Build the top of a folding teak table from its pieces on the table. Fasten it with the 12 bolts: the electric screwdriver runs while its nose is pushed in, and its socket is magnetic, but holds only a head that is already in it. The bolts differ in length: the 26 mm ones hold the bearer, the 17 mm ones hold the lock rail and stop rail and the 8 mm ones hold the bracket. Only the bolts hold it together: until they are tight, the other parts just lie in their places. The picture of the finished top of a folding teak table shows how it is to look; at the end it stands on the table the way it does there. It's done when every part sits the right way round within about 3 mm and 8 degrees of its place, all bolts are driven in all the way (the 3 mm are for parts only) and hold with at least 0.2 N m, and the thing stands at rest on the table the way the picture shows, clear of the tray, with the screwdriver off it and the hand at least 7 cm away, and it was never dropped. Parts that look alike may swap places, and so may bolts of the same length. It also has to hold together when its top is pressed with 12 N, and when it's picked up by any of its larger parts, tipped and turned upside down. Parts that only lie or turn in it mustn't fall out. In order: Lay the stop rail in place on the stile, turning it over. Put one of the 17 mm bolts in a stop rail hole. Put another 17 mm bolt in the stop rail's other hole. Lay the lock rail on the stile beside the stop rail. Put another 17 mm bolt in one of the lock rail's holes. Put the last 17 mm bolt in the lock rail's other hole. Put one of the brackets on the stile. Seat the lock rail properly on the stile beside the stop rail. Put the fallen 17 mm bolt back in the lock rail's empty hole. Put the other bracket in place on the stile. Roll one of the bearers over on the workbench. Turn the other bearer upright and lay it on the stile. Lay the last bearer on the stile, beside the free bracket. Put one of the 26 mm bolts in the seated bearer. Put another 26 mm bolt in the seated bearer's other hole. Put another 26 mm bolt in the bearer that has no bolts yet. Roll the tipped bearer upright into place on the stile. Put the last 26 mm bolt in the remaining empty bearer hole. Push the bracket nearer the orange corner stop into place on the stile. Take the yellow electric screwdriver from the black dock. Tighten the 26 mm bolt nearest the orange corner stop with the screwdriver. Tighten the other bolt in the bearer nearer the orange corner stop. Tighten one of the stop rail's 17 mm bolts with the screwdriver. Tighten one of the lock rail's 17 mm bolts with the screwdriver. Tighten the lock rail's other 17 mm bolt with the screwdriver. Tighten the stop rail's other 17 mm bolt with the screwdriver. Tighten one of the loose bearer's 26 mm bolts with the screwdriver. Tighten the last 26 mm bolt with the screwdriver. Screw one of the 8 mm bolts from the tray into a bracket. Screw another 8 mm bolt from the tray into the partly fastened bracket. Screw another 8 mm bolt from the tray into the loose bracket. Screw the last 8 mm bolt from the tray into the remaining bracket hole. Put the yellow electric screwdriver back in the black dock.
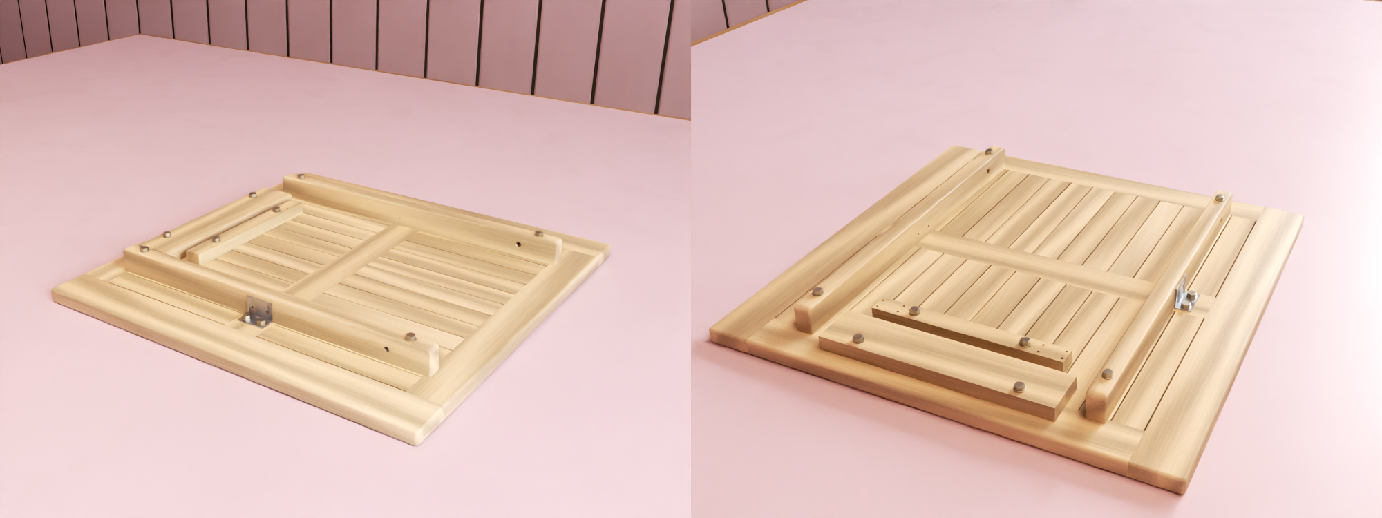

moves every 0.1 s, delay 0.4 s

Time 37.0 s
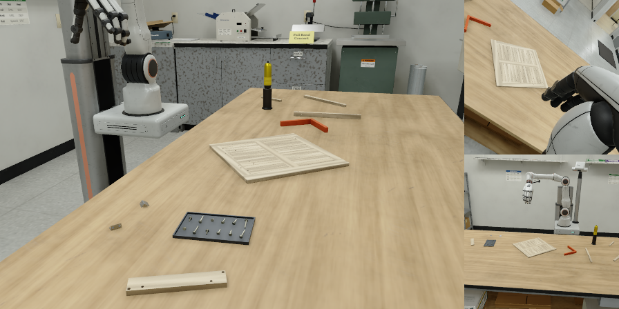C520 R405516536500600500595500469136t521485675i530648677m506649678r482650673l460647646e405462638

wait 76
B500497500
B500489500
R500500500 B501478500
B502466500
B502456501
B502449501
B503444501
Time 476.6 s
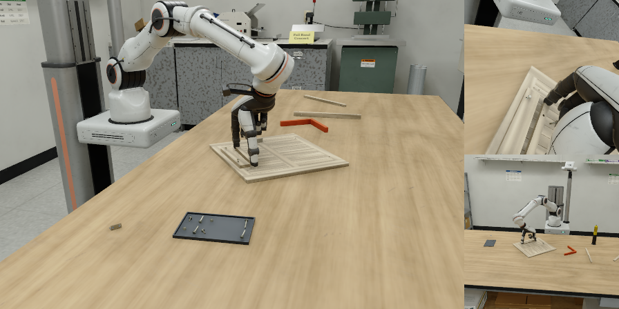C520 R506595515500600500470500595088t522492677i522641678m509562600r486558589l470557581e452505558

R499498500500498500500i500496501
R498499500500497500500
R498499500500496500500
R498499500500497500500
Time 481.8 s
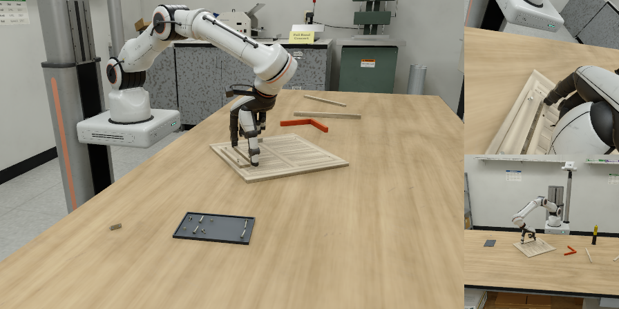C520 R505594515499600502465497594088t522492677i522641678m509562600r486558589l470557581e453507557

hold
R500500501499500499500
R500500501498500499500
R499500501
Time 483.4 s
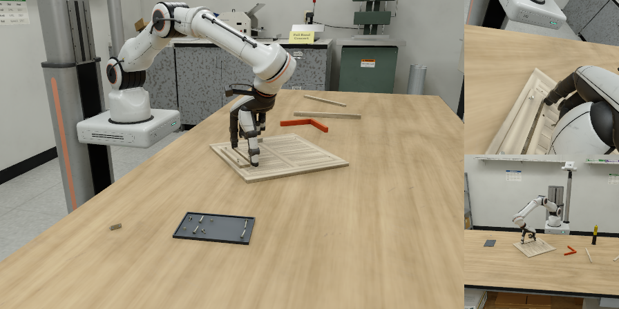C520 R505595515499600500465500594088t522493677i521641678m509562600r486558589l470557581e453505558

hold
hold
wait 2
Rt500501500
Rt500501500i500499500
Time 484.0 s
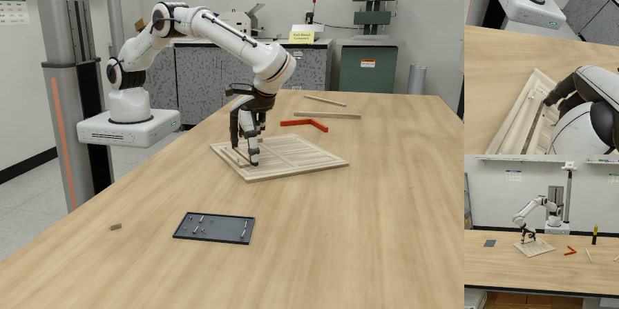C520 R505595515499600500465500594084t522495677i522639678m509562600r485558589l470556580e453505558

Rt500499500i500501500
Rt500498500i500502500
Rt500498500i500502500
Rt500497500i500503500m500500501r500500501l500500501
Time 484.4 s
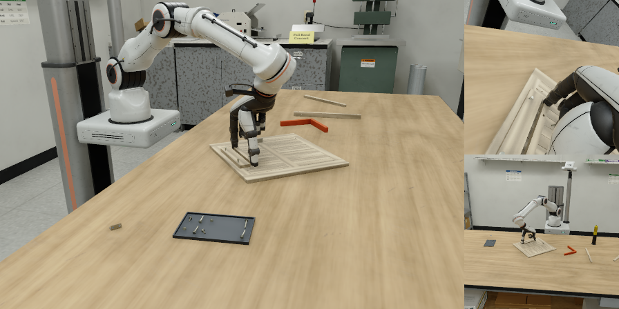C520 R505595515499600500465500594084t522495677i521639678m509562600r485558589l470556580e453505558

Rt500495499i500504499m500500503r500499503l500499502
Rm500500504r500499504l500499503
Rm500500504
Ri500501500l500500502
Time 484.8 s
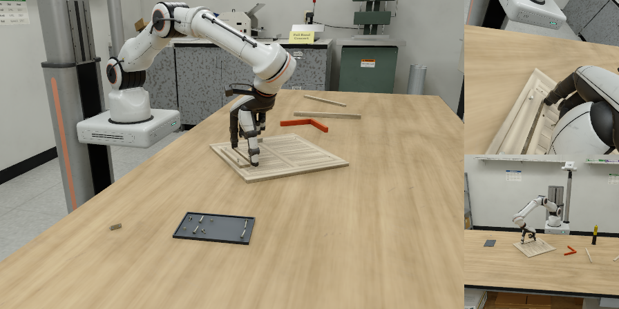C520 R505595515499600500465500594088t522493677i521641678m509562600r485558589l470556580e453505558

Rt500499500m500500502r500500501
hold
hold
hold
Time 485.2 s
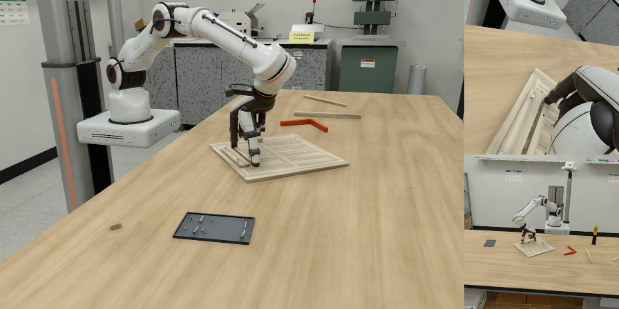C520 R505595515499600500465500594094t521488676i521645677m509562604r485557593l470555583e453505558

hold
hold
hold
hold
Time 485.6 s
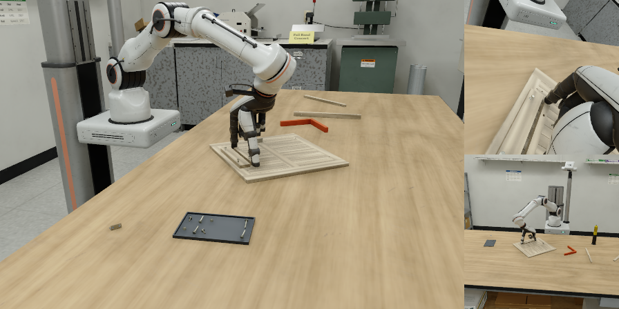C520 R505595515499600500465500594096t521487676i521645677m509562605r486557594l470556584e453505558

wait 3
R499496501
R499491501
R499485500
R500482500
R500478501
R499475501
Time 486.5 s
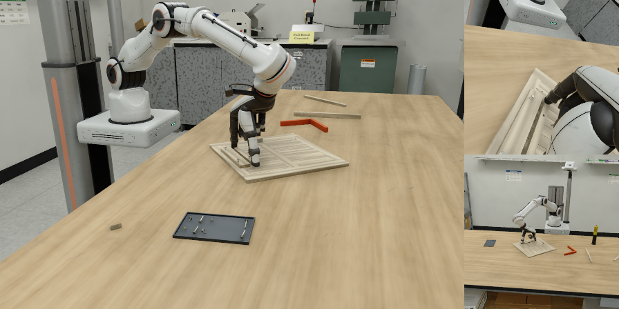C520 R505595515499600500465500594095t521487676i521645677m509562605r486557594l470556584e453505558

R499481501
hold
hold
hold
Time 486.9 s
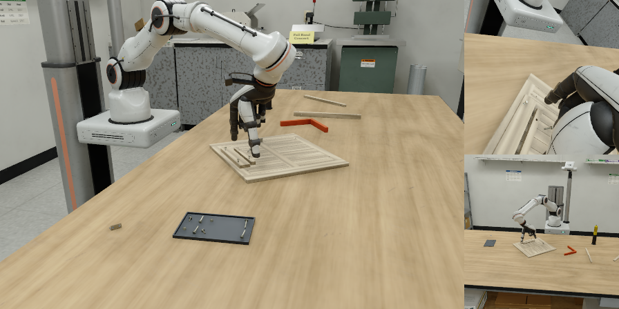C520 R505587515500600500465500594095t521487676i521645677m509562605r486557594l470556584e452503559

hold
hold
hold
hold
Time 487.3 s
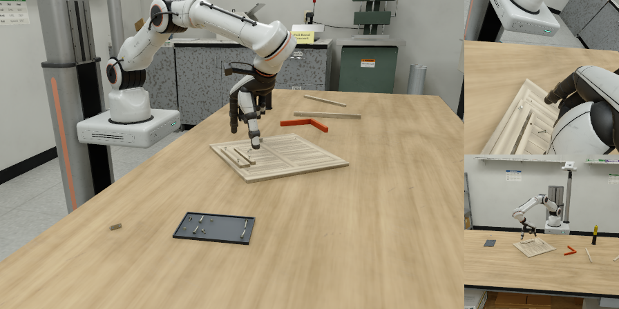C520 R505583515500600500465500594095t521487676i521645677m509562605r486557594l470556584e452502560

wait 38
Ri500501500
Rt500499500i500502500
Rt500498499i500502499
Ri500503499
Rt500498500
hold
hold
hold
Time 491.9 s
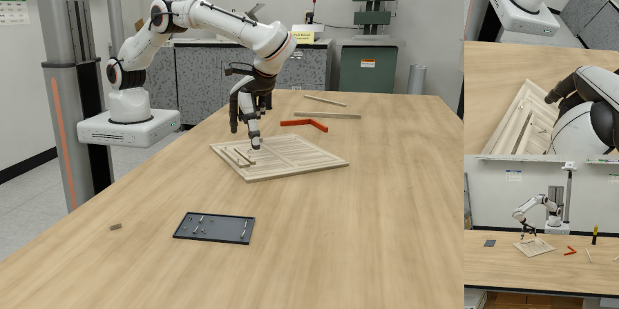C520 R505583515499600500465500594097t521486676i521647676m509562605r486557594l470556584e452502560

hold
Rt500503501i500499500
R500499502500499500500t500512502i500494502
R501500505499497501500t500517502i500489502
R504502510498493502500t500514501i500485502
R506504514498490503500t500510500i500487500
R508505518497487505500t500509499i500491499
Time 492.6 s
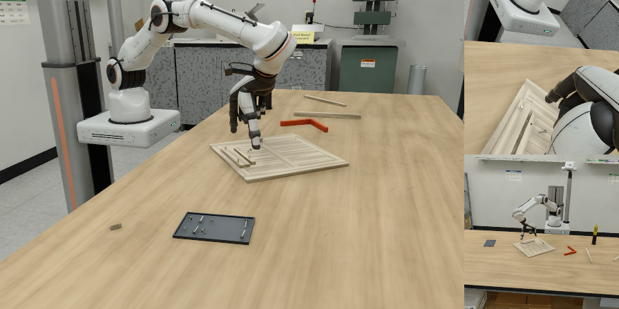C520 R505583515499600500465500594098t521486675i521648676m509562605r486557594l470556584e452502560

R509505522496484506500t500511500i500490500
R510505524496483506500t500512500i500488500
R510506523496483506500t500511500i500488500
R510507523497483506500t500509497i500489498
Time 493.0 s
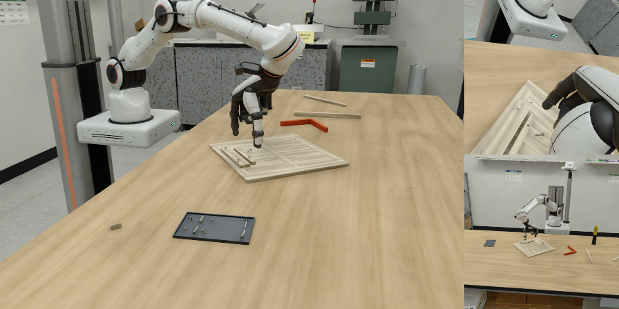C520 R507584519496600497454501589072t521503677i521631678m509562605r486557594l470556584e454502562

R509507524497483506500t500508493i500488488
R508507522496484506500t500509486i501488481
R507505518496486505500t501508484i502489481
R505503514498490504500t500503492i502490490
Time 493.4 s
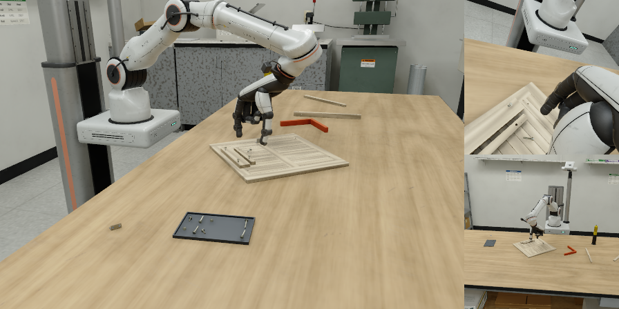C520 R512587528489599489432501573051t522517677i521617678m509562605r486557594l470556584e461502570

R503502510499493503500t502505491i502489497
R501501505t502510495i502489500
R500500502500499500500t502512495i502488500
Ri501489500
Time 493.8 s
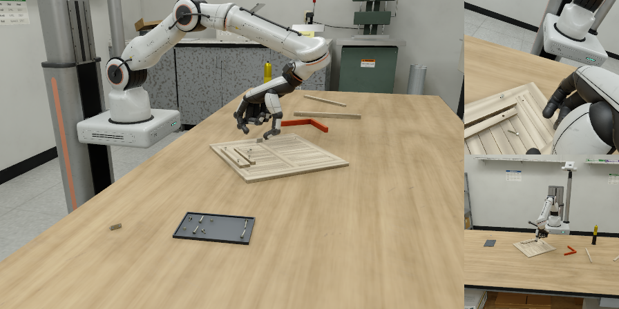C520 R515590537484597481417498556031t522529661i523601658m509562605r486557594l470556584e466502579

Rt500505499i500494499
Rt500506500i500496500
Rt500509500
Rt500506500i500499500
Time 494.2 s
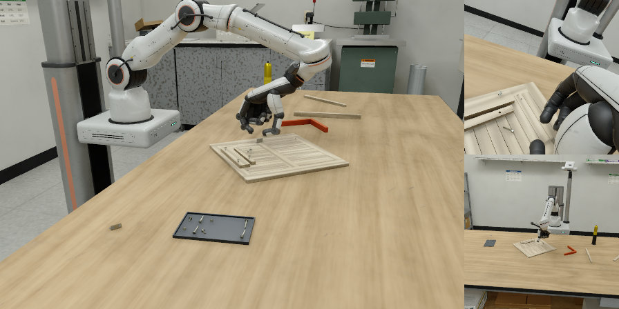C520 R516590538484596479415497552014t524539655i526587657m509561605r486557594l470556584e468502581

Rt500500499i500496499m500500499r500500499l500500499
Rt501501498i501495497m500500496r500500496l500500497
Rt501503498i501493497m500500495l501500496
Rm500500495r500500496l501501496
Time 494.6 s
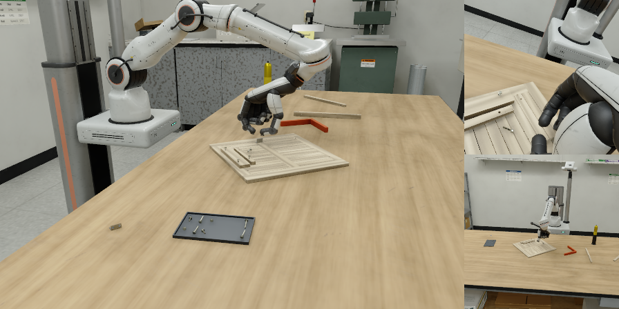C520 R516590538484597480415497552003t524547655i526582657m509561605r486557594l470556584e468502581

Rt500503499i500498499m500500495r500500496l501501496
Rt499502502i499505503m500500503r500500503l499499503
Ri499506503m500499505r500500503l500499502
Ri499505502r500500506
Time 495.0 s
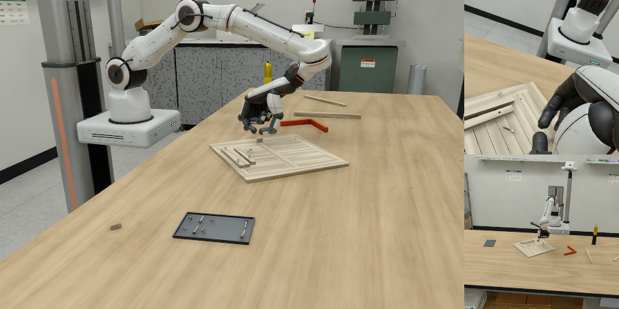C520 R516590538484597480415497552000t525550653i527577655m509561601r486557590l470556581e468502581

Rm500501503l500500502
Rm500501502
Rm500501502
Rl500500501
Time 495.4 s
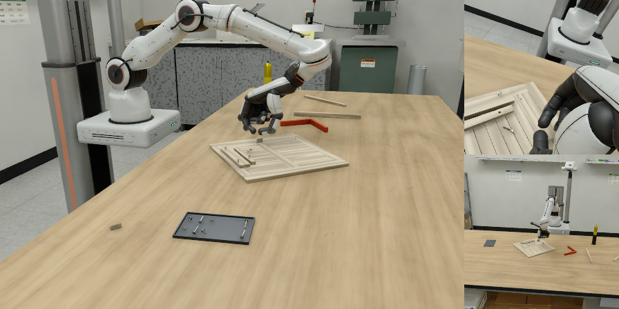C520 R516590538484597480415497552000t524552655i526580657m509560603r486557591l470555582e468502581

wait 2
R496503495
R491507487
R489510483
R489510483
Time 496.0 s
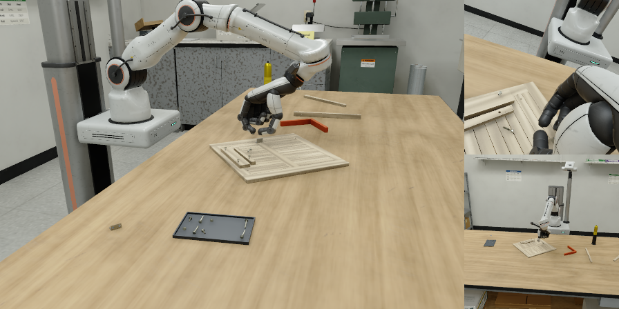C520 R516590538484597480415497552000t524552655i526582657m509561605r486557594l470555584e468502581

R491510487499500500500
R494510491
R497509496
R498507499
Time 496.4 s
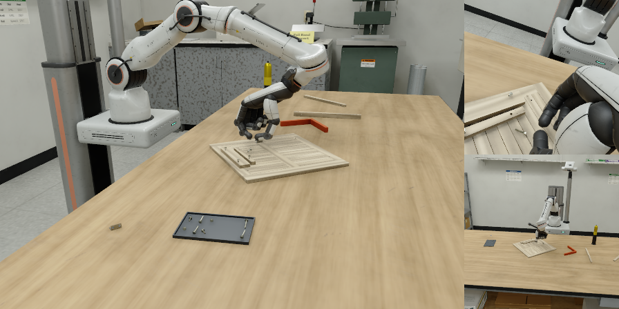C520 R513594533484597480415496552000t524552655i526582657m509561605r486557594l470555584e467503579

R499503501
hold
hold
R499499500
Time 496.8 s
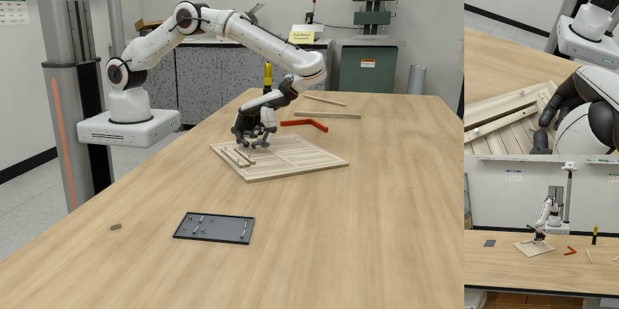C520 R510599529483596479415497552000t524552655i526582657m509561605r486557594l470555584e467504577

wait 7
R499500500
R500501500
R500502500
hold
R499501500
